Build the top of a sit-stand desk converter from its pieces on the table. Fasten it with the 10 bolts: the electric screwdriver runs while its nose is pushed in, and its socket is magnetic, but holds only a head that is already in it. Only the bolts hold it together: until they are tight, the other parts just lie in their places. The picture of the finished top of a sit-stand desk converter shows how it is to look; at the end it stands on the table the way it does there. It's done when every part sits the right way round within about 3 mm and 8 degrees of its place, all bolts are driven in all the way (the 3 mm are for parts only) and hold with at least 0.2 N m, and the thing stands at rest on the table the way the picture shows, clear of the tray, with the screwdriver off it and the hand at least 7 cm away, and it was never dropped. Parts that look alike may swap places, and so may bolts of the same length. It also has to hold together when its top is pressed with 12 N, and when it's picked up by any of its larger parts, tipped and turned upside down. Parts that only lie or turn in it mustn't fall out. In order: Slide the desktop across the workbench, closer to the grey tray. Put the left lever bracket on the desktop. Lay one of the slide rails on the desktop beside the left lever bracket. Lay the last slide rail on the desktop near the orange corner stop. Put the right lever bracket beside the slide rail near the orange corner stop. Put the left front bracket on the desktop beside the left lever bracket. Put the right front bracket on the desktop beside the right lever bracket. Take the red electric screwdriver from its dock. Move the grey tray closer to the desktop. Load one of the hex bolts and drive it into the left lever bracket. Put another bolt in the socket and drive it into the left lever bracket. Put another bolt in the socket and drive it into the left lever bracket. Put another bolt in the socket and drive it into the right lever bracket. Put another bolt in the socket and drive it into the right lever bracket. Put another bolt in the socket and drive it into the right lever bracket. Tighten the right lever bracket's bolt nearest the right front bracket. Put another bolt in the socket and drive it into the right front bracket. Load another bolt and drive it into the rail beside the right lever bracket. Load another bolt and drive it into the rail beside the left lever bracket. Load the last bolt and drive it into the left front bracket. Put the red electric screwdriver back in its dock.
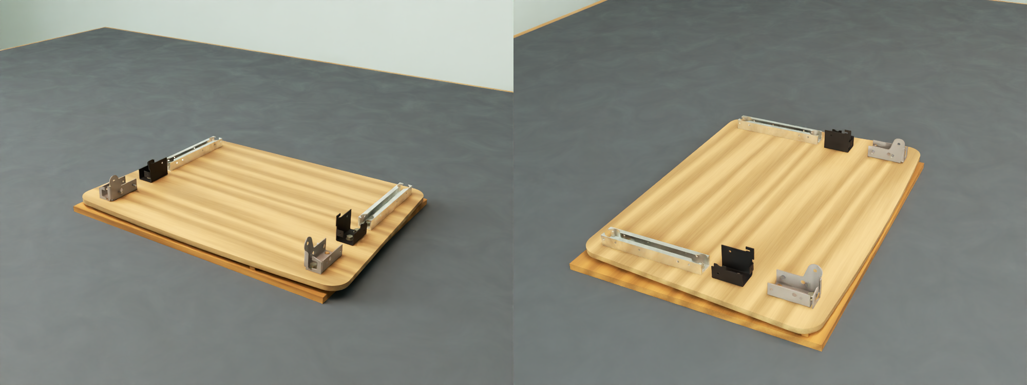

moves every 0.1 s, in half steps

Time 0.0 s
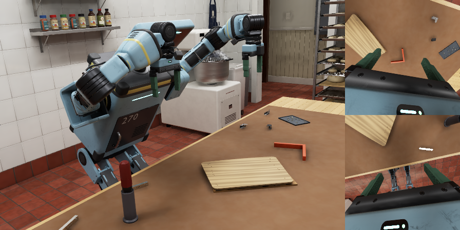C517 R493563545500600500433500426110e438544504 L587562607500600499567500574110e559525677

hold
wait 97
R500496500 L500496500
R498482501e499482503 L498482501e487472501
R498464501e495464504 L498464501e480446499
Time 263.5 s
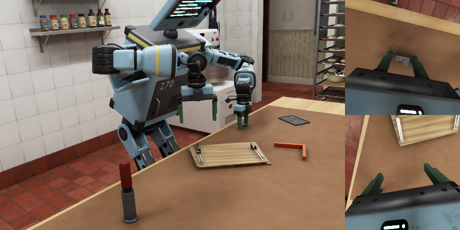C517 R519589536500600501600500504110e442529534 L590644666500600499569500573053e607570739

L500500500500500500460
L500500500500500500460
L500500500500500500490
L500500500500500500490
L500500500500500500490
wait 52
R504500505500502500500 L500496500
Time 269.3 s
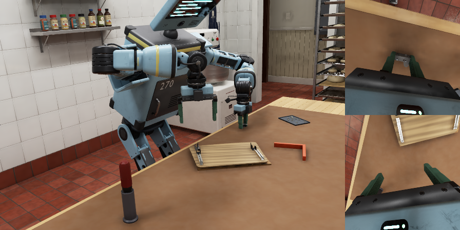C517 R519589536500600501600500504110e442529534 L590644666500600499569501573037e607570739

R511498511500504500492 L500488500
R521496520501510502500 L502474499
R529494532501516502491 L501462497
R541490544503520501500 L497454486497500499500
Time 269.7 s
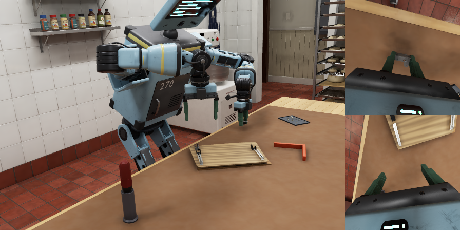C517 R524589541499600501600501496093e447528534 L590638666500600499569501573037e608568739

R548488552503524501491e556480506 L492450473494502496500
R554488556501526504500 L488450453490502491500
R555486558501528504491 L483452434487504488500
R553490559503528503500e566480515 L478458421483504485500e518506431
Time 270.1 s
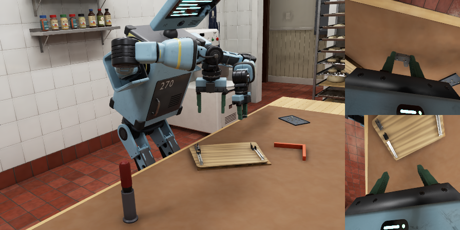C517 R533586551498600502598503480077e461524536 L588629658505600493569501572037e610568732

R555490558503528503490 L477460412481504484500
R556490556501528504500 L475462413481504484500
R558490557501526502491 L474464411481504484500
R556490558501526502500e566484532 L476464411480504482500
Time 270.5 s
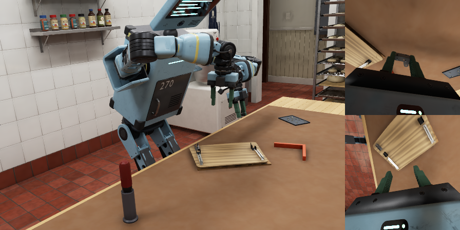C517 R548584566496600504590506456056e476520541 L582619636518596478572503569037e613570713

R555490558501528504491 L479462412479504480500e499502413
R555488558501528504500 L480464420476504477500
R556486558501526502492 L482466425470502473500
R551498555501526504500 L485476433465502471500
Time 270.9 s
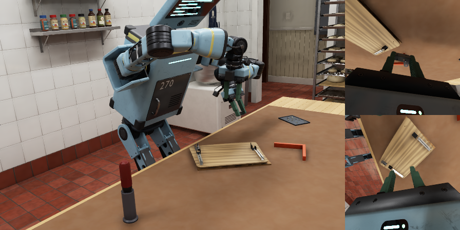C517 R560581579494600506578509439039e491517550 L577611618534585460574502567037e611572696

R552494553501526504495 L488474436459502466500e486514452
R544500547501522502500 L488476440458502465500
R532508539499516503500 L488474440458502463500
R521518526501512502500 L488474440458502463500e476518449
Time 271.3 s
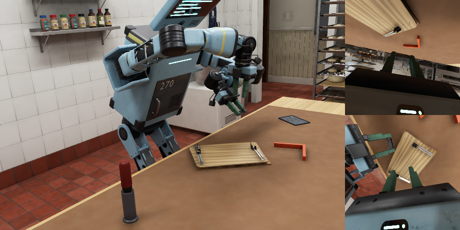C517 R569581589492599508567511426034e502518558 L574605604552558437576503565037e608576685

R510530515500506500500 L486474441458500463500
R502532506e507508502 L486474447461500466500
R499528503500500500503 L485476454466502468500
R499522503 L488482468474502476500
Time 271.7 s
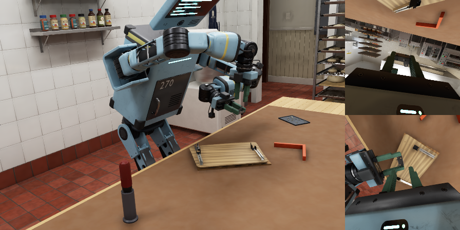C517 R571587591492599508565511424036e504520559 L571600592563522425577501564037e602578674

R498518501500500500497 L493490481483500485500e491508476
R500506500 L496492489491500493500
hold
hold
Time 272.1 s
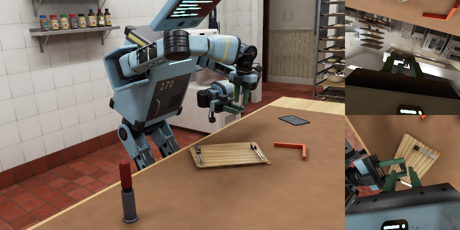C517 R571590591492599508564511424033e504522558 L570598590564511424577501564037e600579671

hold
L500500500500500500500
L500500500
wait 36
R499502498
R497508499
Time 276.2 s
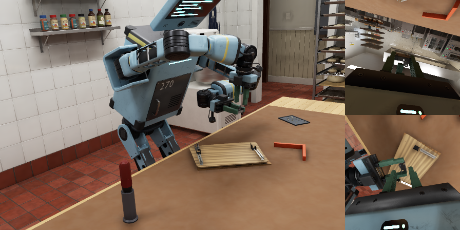C517 R570590591492599508565511424033e504522558 L570598590564511424577501564037e600579671

R498514501
R499516503502502499500e500502500
R498518501 Le500498500
R498520501
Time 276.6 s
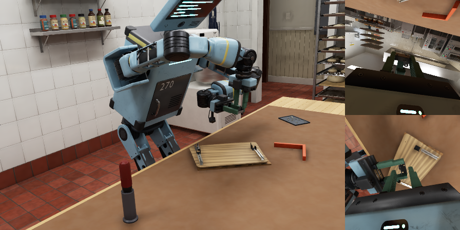C517 R570594591493599509564511424033e504522558 L570598590564511424577501564037e600580671

R498520501
R494528502
R498518501
R500514500
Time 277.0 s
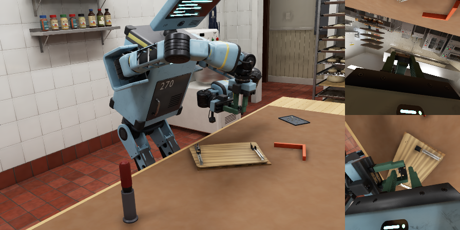C517 R569599592493599509564512424033e505524557 L570598590564511424577501564037e600579671

R500508500
R500504500
hold
hold
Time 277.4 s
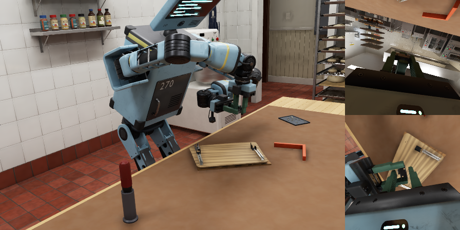C517 R569600592493599509564511424033e505525557 L570598590564511424577501564037e600579671

R500500500500500500467
hold
hold
hold
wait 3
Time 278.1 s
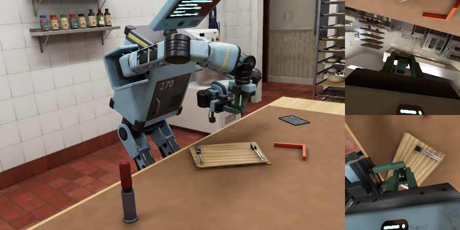C517 R569600592492599509564512424021e505525557 L570598590564511424577501564037e600579671

hold
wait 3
L500500500500500500514
L500500500500500500508
hold
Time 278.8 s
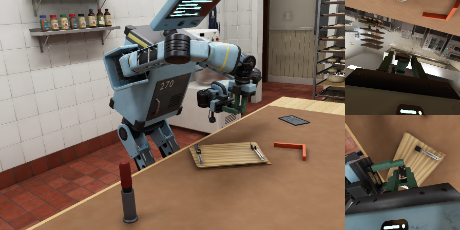C517 R569600592493599509564511424021e505525557 L570598590564511424577501564045e600579671

hold
hold
L498500505
L493498509
L485498517
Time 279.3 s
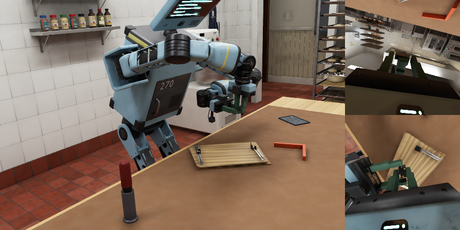C517 R569600592493599509564511424021e505525557 L569598591564511424577501564045e600579671

L477498524500500500505
L475498531501500502500
R501502502499498498500 L478498536503500503507e492528514
R506514504499488498500 L488500537512500508500
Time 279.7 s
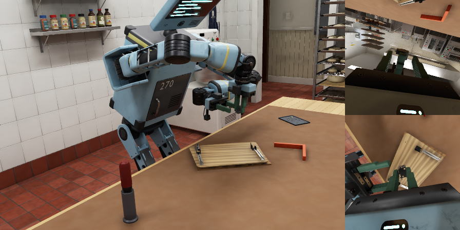C517 R569600592493599509564511424021e505525557 L565598596563512423577502564054e599583673

R513528506499476498500 L505500535519498516512
R521546511498460494500 L522504534526498522500
R527564513499446492500 L534508534534500528513
R532574516499436492500e532550522 L539508534538500532500e533474552
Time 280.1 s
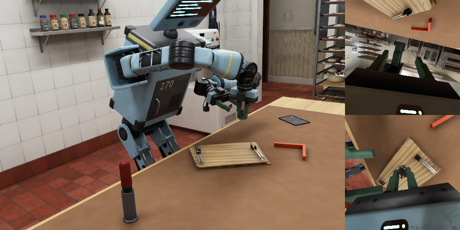C517 R573608594494600506581508442021e509533559 L567598604561533428576501565073e603583681

R536576516496432491500 L539508534539500534513
R534576515496436491500 L539510534541500534500
R528574513497444493500 L538510537542500535512
R522568507497458493500e516540520 L542504537538498532500e524466546
